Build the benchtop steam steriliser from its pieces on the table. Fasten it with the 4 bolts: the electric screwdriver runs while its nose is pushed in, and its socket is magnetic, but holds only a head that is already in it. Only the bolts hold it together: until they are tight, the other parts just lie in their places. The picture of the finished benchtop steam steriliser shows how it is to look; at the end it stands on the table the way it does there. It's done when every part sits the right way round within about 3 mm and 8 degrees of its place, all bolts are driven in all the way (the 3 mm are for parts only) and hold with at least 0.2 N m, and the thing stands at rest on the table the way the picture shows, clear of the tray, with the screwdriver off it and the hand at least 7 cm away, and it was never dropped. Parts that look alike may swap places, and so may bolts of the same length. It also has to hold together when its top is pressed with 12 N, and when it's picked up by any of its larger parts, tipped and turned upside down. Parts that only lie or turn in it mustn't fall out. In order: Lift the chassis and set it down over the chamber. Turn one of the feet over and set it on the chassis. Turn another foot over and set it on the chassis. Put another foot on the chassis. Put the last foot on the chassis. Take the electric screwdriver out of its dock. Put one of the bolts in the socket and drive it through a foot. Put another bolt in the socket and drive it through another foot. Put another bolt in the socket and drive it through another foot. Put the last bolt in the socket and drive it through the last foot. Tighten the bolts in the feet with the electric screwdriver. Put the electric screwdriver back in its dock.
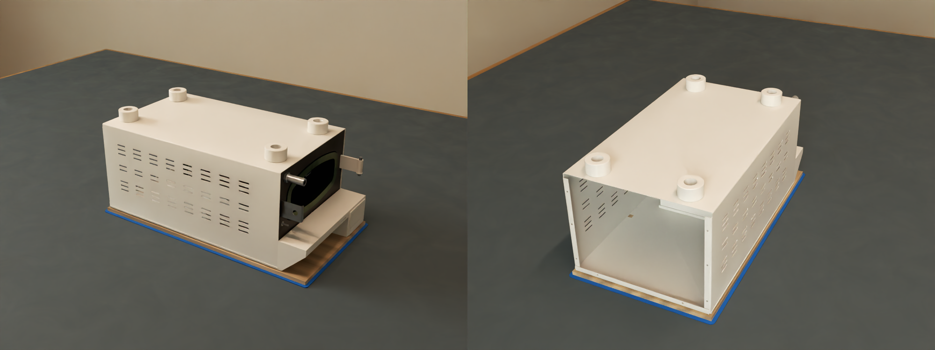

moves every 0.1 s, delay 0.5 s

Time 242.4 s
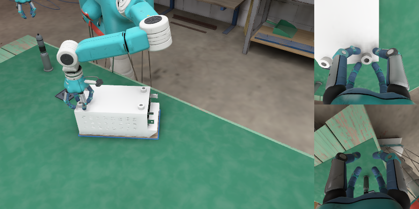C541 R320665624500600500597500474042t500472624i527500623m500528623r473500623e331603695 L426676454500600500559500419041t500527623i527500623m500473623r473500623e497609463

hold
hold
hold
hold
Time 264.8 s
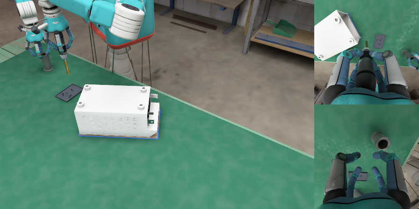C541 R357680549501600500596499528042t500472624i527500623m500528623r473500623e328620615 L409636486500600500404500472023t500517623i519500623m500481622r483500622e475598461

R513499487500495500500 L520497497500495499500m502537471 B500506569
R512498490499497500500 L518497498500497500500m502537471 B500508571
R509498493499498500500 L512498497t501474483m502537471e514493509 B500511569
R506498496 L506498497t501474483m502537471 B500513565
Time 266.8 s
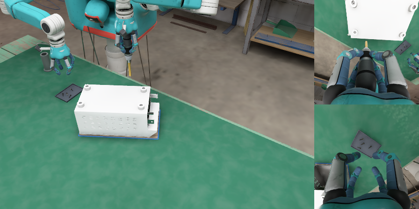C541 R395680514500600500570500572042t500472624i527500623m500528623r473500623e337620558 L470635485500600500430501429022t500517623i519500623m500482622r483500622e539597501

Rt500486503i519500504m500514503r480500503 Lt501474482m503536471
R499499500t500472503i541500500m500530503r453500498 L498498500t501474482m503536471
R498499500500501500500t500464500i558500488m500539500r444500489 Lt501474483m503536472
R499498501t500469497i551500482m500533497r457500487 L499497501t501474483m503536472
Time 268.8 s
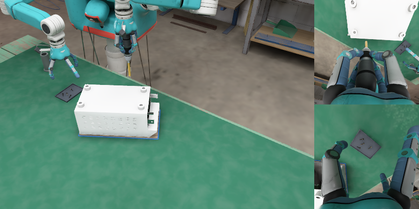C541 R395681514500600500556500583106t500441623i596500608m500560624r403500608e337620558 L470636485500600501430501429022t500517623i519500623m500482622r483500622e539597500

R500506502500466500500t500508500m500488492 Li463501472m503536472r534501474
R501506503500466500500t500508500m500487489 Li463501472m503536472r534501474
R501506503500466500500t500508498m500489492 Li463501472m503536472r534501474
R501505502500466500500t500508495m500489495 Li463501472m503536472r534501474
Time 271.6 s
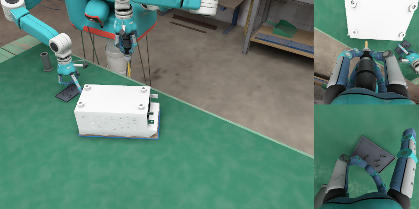C541 R396702517500600500429500429004t500490611i595500609m500508611r406500610e340628557 L470636485500600501430501429022t500517623i519500623m500482622r483500622e539597500

Lt501474482i462501471m504536472r534501474
Lt501474482i462501470m504536472r534501474
Lt501474482i462501470m504536472r534501474
Lt501474482i462501470m504536472r534501474
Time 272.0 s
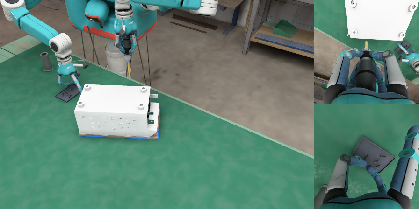C541 R396702517500600500429500430005t500490611i596500608m500509611r404500608e340628557 L470636485500600501430501429022t500517623i519500623m500482622r483500622e539597500

Lt501474482i462501470m504536472r534501474
R500500501 Lt501474482i462501470m504536472r534501474
R500504501 Lt501474482i462501470m504536472r534501474
R501509501 Lt501474482i462501470m504536472r534501474
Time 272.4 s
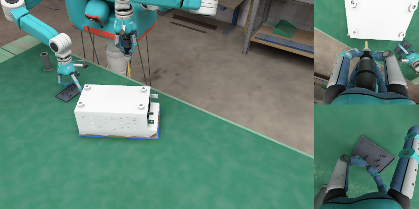C541 R396702517500600500429500430006t500490611i596500608m500509611r404500608e340628557 L470636485500600501430501429022t500517623i519500623m500482622r483500622e539597500

R501514500 Lt501474482i462501470m504536472r534501474
R501515500 Lt501474482i462501470m504536472r534501474
R501513500 Lt501474482i462501470m504536472r534501474
R500509500 Lt501474482i462501470m504536472r534501475
R500505501 Lt501474482i462501470m504536472r534501475
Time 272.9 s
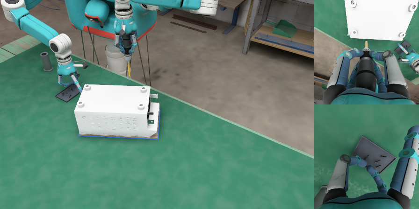C541 R396705517500600500429500430006t500490611i596500608m500509611r404500608e340629557 L470636485500600501430501429022t500517623i519500623m500482622r483500622e539597500

R501502501 Lt501474482i462501470m504536472r534501475
Lt501474482i462501470m504536472r534501475
Lt501474482i462501470m504536472r534501475
Lt501474482i462501470m504536472r534501475
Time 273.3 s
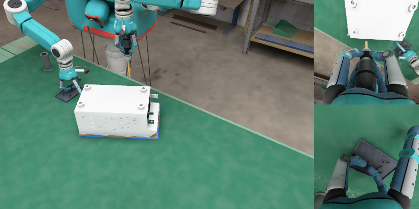C541 R396711517500600500429500430006t500490611i596500608m500509611r404500608e342633558 L470636485500600501430501429022t500517623i519500623m500482622r483500622e539597500

Rt500499500 Lt501474482i462501470m504536472r533501475
Lt501474482i462501470m504536472r533501475
R500500501m500501500 Lt501474482i462501470m504536472r533501475
Lt501474482i462501470m504536472r533501475
R500500501t500499501m500501501 Lt501474482i462501470m504536472r533501475
Rt500503501m500497501 Lt501474482i462501470m504536472r533501475
R500501501t500504501m500496501 Lt501474482i462501470m504536472r533501475
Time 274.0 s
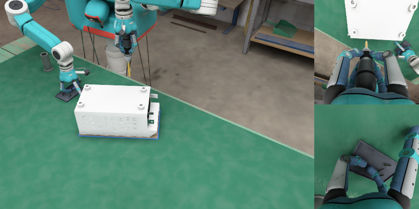C541 R397712517500600500429500430006t500491610i596500608m500509610r404500608e342633558 L470636485500600501430501429022t500517623i519500623m500482622r483500622e539597500

Rt500504501m500496501 Lt501474482i462501470m504536472r533501475
Rt500504501m500496501 Lt501474482i462501470m504536472r533501475
Rt500500499i499500501m500499499 Lt501474482i462501470m504536472r533501475
Rt500502497i497500502m500496496r501500501 Lt501474482i462501470m504536472r533501475
R500501501i496500504r502500502 Lt501474482i462501470m504536472r533501475
Rt500503499i495500504m500495498r503500503 Lt501474482i462501470m504536472r533501475
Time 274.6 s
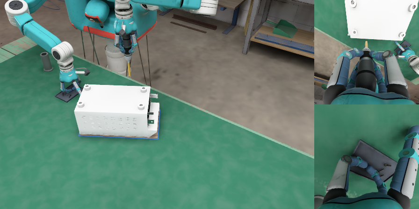C541 R397712517500600500429500430000t500494610i596500608m500506610r404500608e342633558 L470636485500600501430501429022t500517623i519500623m500482622r483500622e539597500

Ri495500504r504500503 Lt501474482i462501470m504536472r533501475
R500500501i495500504r505500504 Lt501474482i462501470m504536472r533501475
Ri495500503r505500504 Lt501474482i462501470m504536472r533501475
Rm500495497 Lt501474482i462501470m504536472r533501475
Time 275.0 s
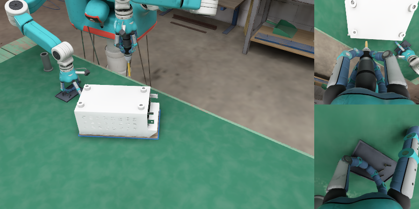C541 R397712517500600500429500430000t500494609i594500610m500506609r405500609e342634558 L470636485500600501430501429022t500517623i519500623m500482622r483500622e539597500

Ri497500502r504500503 Lt501474482i462501470m504536472r533501475
Ri496500503r505500503 Lt501474482i462501470m504536472r533501475
Rr505500503 Lt501474482i462501469m504536472r533501475
Lt501474482i462501469m504536472r533501475
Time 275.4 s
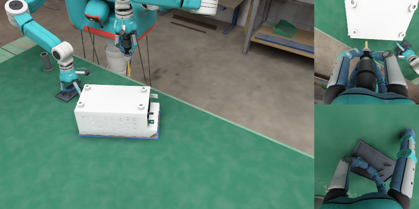C541 R397712517500600500429500430000t500494610i590500614m500506610r410500613e342633558 L470636485500600501430501429022t500517623i519500623m500482622r483500622e539597500

Lt501474483i462501470m504536473r533501476
Ri497500502r503500502 Lt501474482i462501470m504536472r533501475
Rt500503498 Lt501474482i462501470m504536472r533501475
Lt501474482i462501470m504536472r533501475
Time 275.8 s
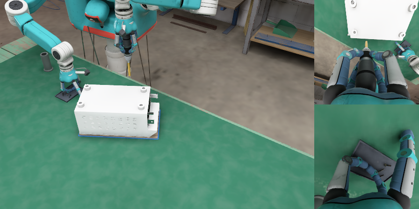C541 R397712517500600500429500430000t500494610i588500615m500506610r412500615e342633558 L470636485500600501430501429022t500517623i519500623m500482622r483500622e539597500

Lt501474482i462501470m504536472r533501475
Lt501474482i462501470m504536472r533501475
Lt501474482i462501470m504536472r533501475
Lt501474482i462501470m504536472r533501475
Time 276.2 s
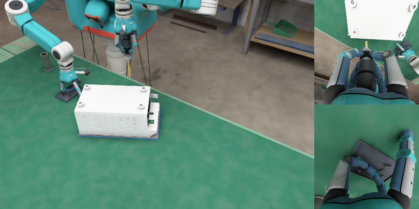C541 R397712517500600500429500430000t500494610i588500615m500506610r412500615e342633558 L470636485500600501430501429022t500517623i519500623m500482622r483500622e539597500

Lt501474483i462501470m504536473r533502476
Lt501474483i462501470m504536473r533502476
Lt501474483i462501470m504536473r533502476
Lt501473483i462501470m504536473r533502476
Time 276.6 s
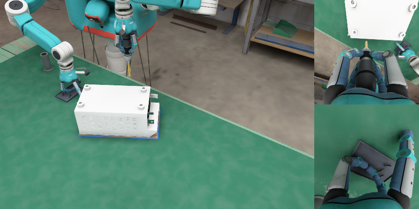C541 R397712517500600500429500430000t500494610i588500615m500506610r412500615e342633558 L470636485500600501430501429022t500517623i519500623m500482622r483500622e539597500

Lt501473483i462501470m504536473r533502476
Lt501473483i462501470m504536473r533502476
Lt501473482i462501470m504536473r533502476
Lt501473482i462501470m504536473r533502476
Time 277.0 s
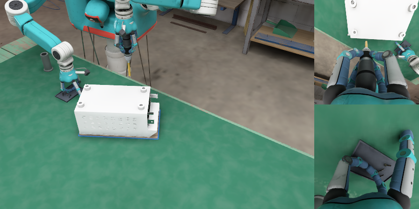C541 R397712517500600500429500430000t500494610i588500615m500506610r412500615e342633558 L470636485500600501430501429022t500517623i519500623m500482622r483500622e539597500

Lt501473482i462501470m504536473r533502476
Lt501473482i462501470m504536473r533502476
Lt501473482i462501470m504536473r533502476
Lt501473482i462501470m504536473r533502476
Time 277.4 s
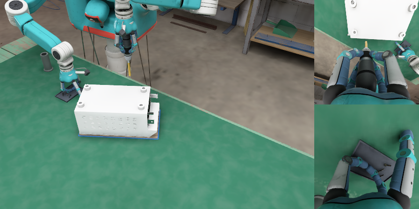C541 R397712517500600500429500430000t500494610i588500615m500506610r412500615e342633558 L470636485500600501430501429022t500517623i519500623m500482622r483500622e539597500

Lt501473482i462501470m504536473r533502476
Lt501473481i462501470m504536473r533502476
Lt501473481i462502470m504536473r533502476
Lt501473482i462502470m504536473r533502476
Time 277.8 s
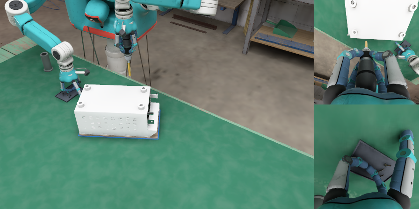C541 R397712517500600500429500430000t500494610i588500615m500506610r412500615e342633558 L470636485500600501430501429022t500517623i519500623m500482622r483500622e539597500

Lt501473482i462502470m504536472r533502476
Lt501473482i462502470m504536472r533502476
Lt501473482i462502470m504536473r533502476
Lt501473482i462502470m504536473r533502476
